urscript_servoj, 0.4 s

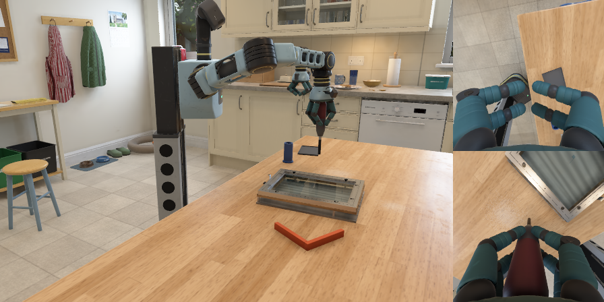R joints 120 45 -117 96 -72 83 26, 504 -220 222, 3 -1 -100, -94 -33 -3, 7, tips 19 -12 129, 19 12 129, -19 11 129, -19 -11 129. L joints 97 57 -83 86 93 -103 170, 517 326 243, 0 0 -100, 77 -64 0, 8, tips 19 12 109, 19 -12 109, -19 -12 109, -19 12 109. Torso joints 643. Base. Camera 198 -1501 485, -4 96 -28, 100 3 -1
servoj([2.0976, 0.7884, -2.0373, 1.6758, -1.2483, 1.4425, 0.4531]) # right
rq_move(239) # right
set_thumb([0.019, -0.012, 0.129]) # right
set_index([0.019, 0.012, 0.129]) # right
set_middle([-0.019, 0.011, 0.129]) # right
set_ring([-0.019, -0.011, 0.129]) # right
servoj([1.6945, 0.9868, -1.4565, 1.4977, 1.6247, -1.7909, 2.9630]) # left
rq_move(237) # left
set_thumb([0.019, 0.012, 0.109]) # left
set_index([0.019, -0.012, 0.109]) # left
set_middle([-0.019, -0.012, 0.109]) # left
set_ring([-0.019, 0.012, 0.109]) # left
set_torso([0.643])
set_base([0.000, 0.000, 0.0000])

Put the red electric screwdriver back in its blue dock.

servoj([2.1093, 0.5998, -1.9552, 1.7915, -1.1837, 1.4082, 0.6448]) # right
rq_move(255) # right
set_thumb([0.017, -0.001, 0.124]) # right
set_index([0.022, -0.007, 0.120]) # right
set_middle([-0.016, -0.006, 0.121]) # right
set_ring([-0.016, 0.008, 0.120]) # right
servoj([1.6911, 0.9895, -1.4576, 1.5016, 1.6232, -1.7857, 2.9637]) # left
rq_move(236) # left
set_thumb([0.019, 0.012, 0.108]) # left
set_index([0.019, -0.013, 0.109]) # left
set_torso([0.645])
set_base([0.000, 0.000, -0.0002])
